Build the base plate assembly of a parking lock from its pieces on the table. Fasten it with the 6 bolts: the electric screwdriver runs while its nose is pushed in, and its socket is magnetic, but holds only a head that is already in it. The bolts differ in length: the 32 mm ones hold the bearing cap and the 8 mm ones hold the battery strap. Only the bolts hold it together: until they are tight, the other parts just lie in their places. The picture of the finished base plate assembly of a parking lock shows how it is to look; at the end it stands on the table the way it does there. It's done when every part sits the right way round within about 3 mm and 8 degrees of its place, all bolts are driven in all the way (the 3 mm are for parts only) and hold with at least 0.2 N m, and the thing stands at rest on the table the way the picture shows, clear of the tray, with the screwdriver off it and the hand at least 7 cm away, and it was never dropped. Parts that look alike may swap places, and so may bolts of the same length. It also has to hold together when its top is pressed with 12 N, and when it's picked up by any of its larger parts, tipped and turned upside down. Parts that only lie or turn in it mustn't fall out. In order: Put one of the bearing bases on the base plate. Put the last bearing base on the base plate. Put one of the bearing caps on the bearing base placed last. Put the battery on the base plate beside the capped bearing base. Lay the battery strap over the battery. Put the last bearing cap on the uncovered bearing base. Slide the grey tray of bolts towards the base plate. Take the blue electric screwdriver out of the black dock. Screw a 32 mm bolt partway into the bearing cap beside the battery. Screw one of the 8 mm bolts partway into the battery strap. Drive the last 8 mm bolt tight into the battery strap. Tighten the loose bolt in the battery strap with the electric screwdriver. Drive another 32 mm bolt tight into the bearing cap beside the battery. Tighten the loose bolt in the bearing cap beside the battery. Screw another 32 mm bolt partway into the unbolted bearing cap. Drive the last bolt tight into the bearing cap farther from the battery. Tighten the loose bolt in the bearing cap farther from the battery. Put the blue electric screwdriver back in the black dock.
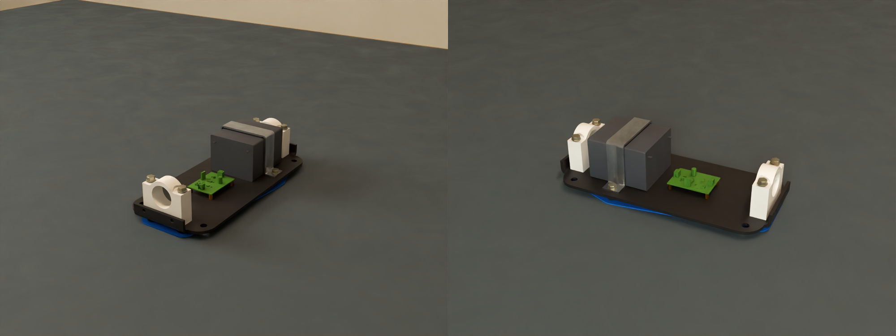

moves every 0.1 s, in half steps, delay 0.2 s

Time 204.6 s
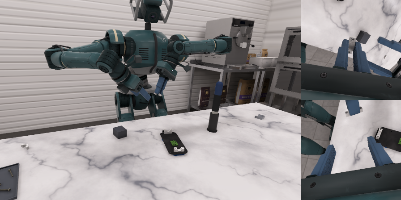C518 R490550420547576545567502426062e400511436 L510549429470591472450460423011e591493481

R437564469459506548500 L532568467535438488500
R441560470459506546500 L532566467532440485500
R448556475464506541500 L529564469528442485500
R462550480471504529500e504498496 L525562474522450484500
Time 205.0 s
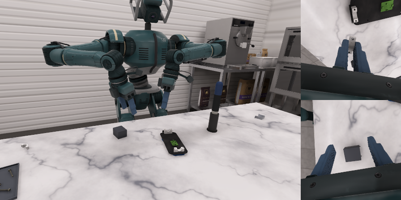C518 R477562415520596520564502423062e399509437 L516562422486598487483484403011e584496477

R475544487482502520500 L518554482515464487500
R486532495491500511500 L511540489509478493500
R496522500 L507526495
R500512500 L502514498
